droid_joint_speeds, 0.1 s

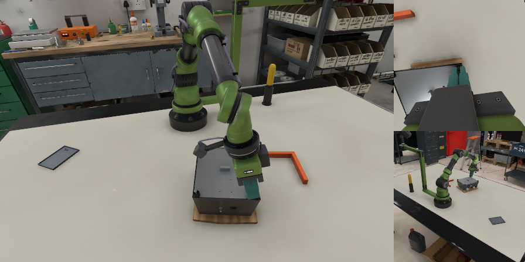R joints -2 39 -2 78 -3 71 -104, 523 53 112, 8 23 -97, 97 -24 2, 6. Camera 825 -128 505, -82 16 -56, 22 97 -4

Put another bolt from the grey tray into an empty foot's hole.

[0.00, 0.00, 0.00, 0.00, 0.00, 0.00, 0.00, 0.77]
